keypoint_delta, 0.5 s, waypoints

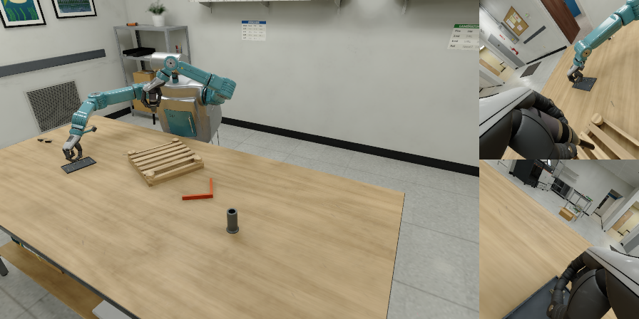R -857 726 1300, 10 98 -16, -41 -10 -91, 0, tips 18 39 106, 20 51 108, 7 45 63. L -432 453 1370, -4 100 1, 92 4 39, 25, tips 16 -26 124, 24 -66 124, 6 -66 123. Base. Camera 761, -1 49 87, 100 2 0

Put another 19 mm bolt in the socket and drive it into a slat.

R500500500501500504498499496t502505498i501496498m500500501 L518504496497498491524501501t503467487i498514495m499514493
